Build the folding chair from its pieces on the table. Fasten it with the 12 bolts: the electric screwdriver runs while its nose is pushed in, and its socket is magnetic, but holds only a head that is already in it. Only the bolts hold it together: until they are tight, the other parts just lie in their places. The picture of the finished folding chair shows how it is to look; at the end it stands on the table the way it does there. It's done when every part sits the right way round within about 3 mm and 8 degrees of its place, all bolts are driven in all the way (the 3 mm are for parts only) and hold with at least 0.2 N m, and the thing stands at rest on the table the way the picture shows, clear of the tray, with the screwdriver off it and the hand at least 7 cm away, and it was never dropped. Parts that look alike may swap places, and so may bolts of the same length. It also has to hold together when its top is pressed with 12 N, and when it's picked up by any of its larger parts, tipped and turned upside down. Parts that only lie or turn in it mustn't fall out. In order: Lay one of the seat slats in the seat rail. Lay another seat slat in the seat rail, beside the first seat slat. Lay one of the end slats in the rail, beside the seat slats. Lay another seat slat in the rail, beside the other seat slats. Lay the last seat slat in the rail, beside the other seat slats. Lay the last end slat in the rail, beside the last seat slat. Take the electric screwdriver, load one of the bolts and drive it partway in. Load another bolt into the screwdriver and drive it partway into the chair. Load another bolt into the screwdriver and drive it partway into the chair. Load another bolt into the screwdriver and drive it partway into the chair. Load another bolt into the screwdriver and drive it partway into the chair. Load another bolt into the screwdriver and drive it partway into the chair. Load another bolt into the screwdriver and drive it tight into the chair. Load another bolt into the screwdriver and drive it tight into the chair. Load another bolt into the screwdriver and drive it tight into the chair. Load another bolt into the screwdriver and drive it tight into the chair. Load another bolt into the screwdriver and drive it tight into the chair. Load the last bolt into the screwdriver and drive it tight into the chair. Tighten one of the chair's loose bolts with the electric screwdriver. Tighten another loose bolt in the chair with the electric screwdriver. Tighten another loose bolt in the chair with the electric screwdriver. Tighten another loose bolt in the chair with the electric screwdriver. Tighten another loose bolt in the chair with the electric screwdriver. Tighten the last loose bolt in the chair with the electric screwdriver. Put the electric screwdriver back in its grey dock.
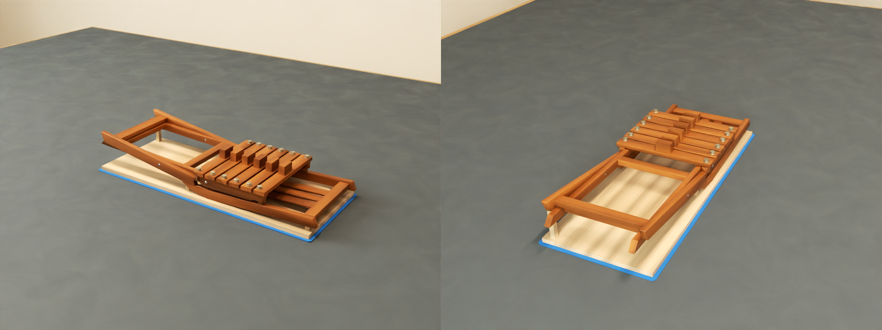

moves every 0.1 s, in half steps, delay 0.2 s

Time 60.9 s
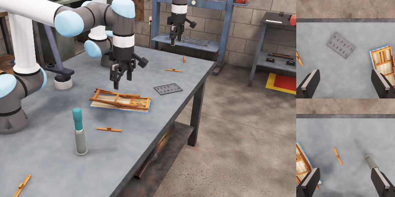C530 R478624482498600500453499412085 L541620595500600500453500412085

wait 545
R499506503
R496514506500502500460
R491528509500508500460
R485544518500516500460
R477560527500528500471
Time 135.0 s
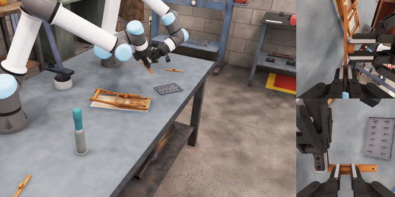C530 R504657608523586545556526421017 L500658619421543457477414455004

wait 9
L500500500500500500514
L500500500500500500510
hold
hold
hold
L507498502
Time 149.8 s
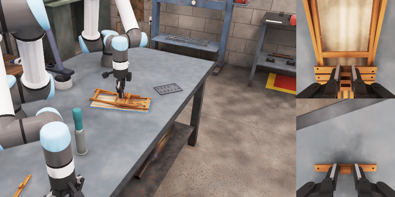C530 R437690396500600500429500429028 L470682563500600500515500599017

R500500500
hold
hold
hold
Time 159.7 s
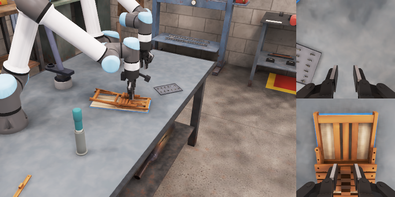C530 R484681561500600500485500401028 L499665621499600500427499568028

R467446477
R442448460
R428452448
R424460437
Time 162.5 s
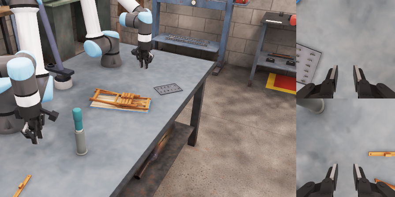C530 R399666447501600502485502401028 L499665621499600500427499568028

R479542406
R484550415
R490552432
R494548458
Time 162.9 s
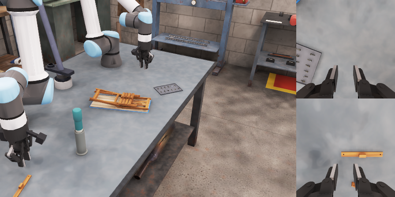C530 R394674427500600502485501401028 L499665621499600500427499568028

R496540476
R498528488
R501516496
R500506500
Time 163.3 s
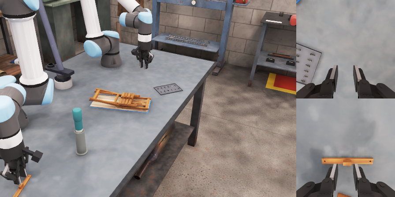C530 R393684419500600501485501401028 L499665621499600500427499568028

hold
hold
hold
hold
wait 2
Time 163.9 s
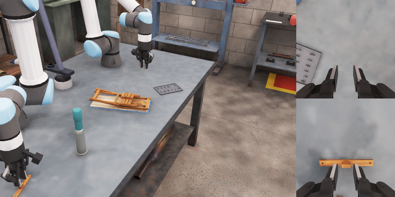C530 R393685418500600500485500401028 L499665621499600500427499568028

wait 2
R500504500
R498510501
R498516501
R497518499
R499518498
R499514498
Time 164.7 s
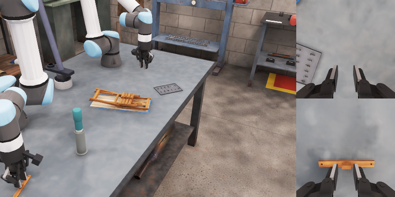C530 R392687418500600500485500401028 L499665621499600500427499568028

R501508497497500499500
R502506499
hold
R500502500
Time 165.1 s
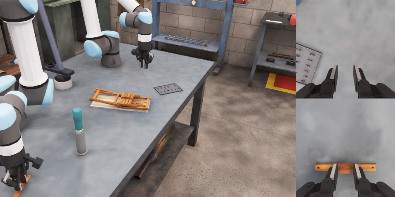C530 R392690418500600500485500401028 L499665621499600500427499568028

hold
R500500500500500500472
hold
hold
hold
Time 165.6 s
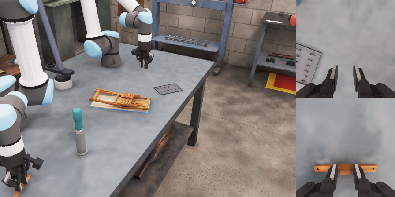C530 R392691418500600500485500401028 L499665621499600500427499568028

hold
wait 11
R500494500
R500484500
R501470508
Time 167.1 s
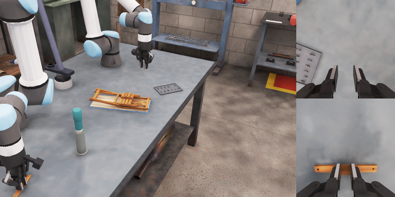C530 R392690418500600500485500401017 L499665621499600500427499568028

R501454521
R507442540
R515442564
R520448584503500501500
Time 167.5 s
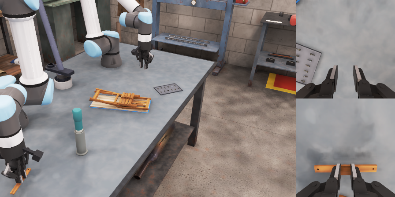C530 R393682421500600499485499401017 L499665621499600500427499568028

R523454594
R528460596
R532468597
R537474599
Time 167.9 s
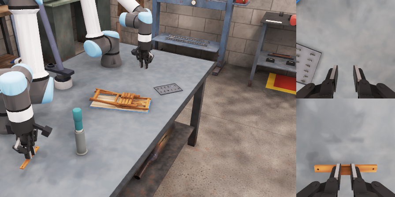C530 R397671440500600499485499401017 L499665621499600500427499568028

R537476599504500499500
R542474602
R546476601
R549480597
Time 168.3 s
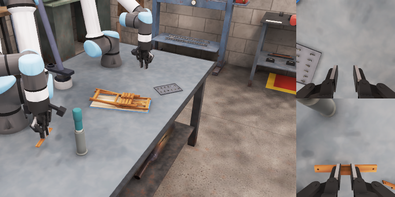C530 R405665461500600499485499401017 L499665621499600500427499568028

R551484595
R553486594
R558486597504500499500
R560490596
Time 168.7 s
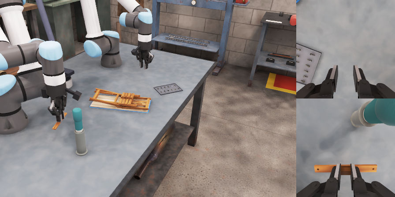C530 R415661482499600499485499401017 L499665621499600500427499568028

R561492594
R565496592
R566498592
R568500589
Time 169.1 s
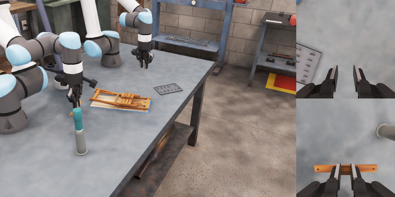C530 R428659502499600499485498401017 L499665621499600500427499568028

R571502586
R570504584
R571506586
R572510583503500497500
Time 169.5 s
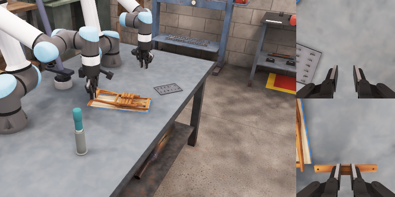C530 R443659521499600498485498401017 L499665621499600500427499568028

R577516580
R580518575504500499500
R584520573
R587524570
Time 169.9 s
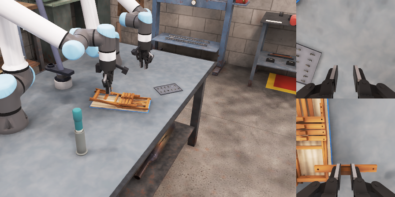C530 R459661538499600498485498401017 L499665621499600500427499568028

R585532566
R582540561
R570546551503500497500
R554550537
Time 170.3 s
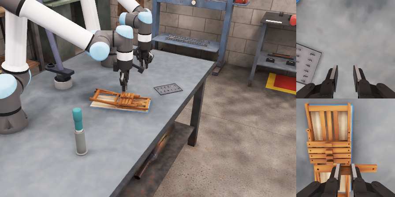C530 R477666553499600499485499401017 L499665621499600500427499568028

R537552521
R520544510
R508532504
R503520501
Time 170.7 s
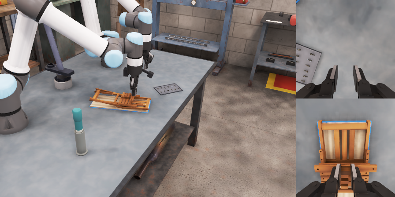C530 R487677560499600500485500401017 L499665621499600500427499568028

R500508500
hold
hold
hold
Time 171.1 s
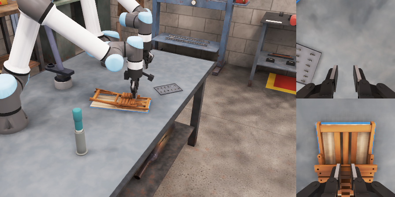C530 R488680560500600500485500401017 L499665621499600500427499568028

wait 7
R500504500
R500508500
R502508499
R502508499
R500506500
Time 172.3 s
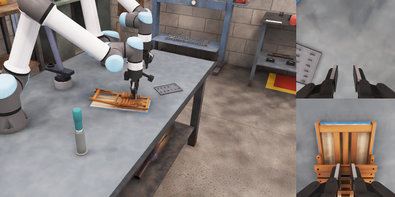C530 R488681560500600500485500401017 L499665621499600500427499568028

R500504500
hold
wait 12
R500502500500500500514
R500502500500500500511
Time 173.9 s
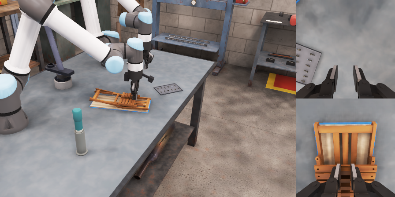C530 R488682560500600500485500401017 L499665621499600500427499568028

hold
hold
R500496500
R500490500
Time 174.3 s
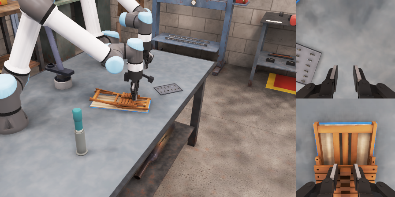C530 R488682560500600500485500401028 L499665621499600500427499568028

R497478499
R490464489500506500500
R477454474500512500488
R457458453499522498500
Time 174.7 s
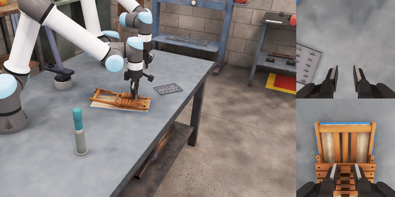C530 R488680560500600500485500401028 L499665621499600500427499568028

R437468432497532497500
R428478425497536497500
R427484421499536496500
R427490419499532498500
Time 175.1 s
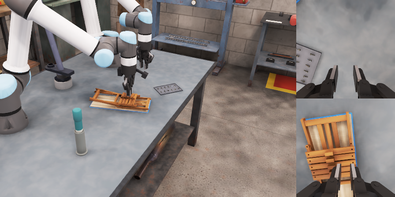C530 R479671550502600499469500405016 L499665621499600500427499568028

R429492420497530499500
R429494420497530499500
R427496419497530499500
R423500422499530498500
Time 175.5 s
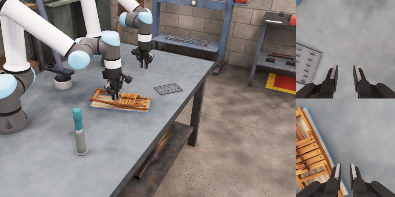C530 R463668533505600498447500415016 L499665621499600500427499568028

R421502421499530496500
R422500418497528497500
R423498416497528499500
R424498418499526498500
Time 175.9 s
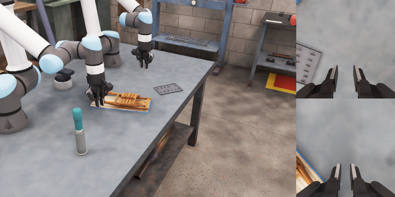C530 R447668516507600496429503429016 L499665621499600500427499568028

R424500418499526498500
R425502420499528498500
R425504422499526498500
R426504424499526498500
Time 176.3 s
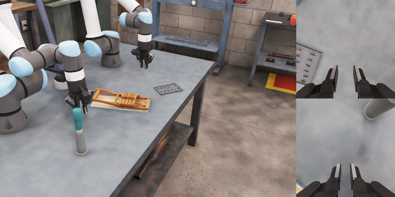C530 R430668498509599495417505445016 L499665621499600500427499568028

R426502424499526498500
R430500422499526496500
R431502420499526498500
R429504420499528498500
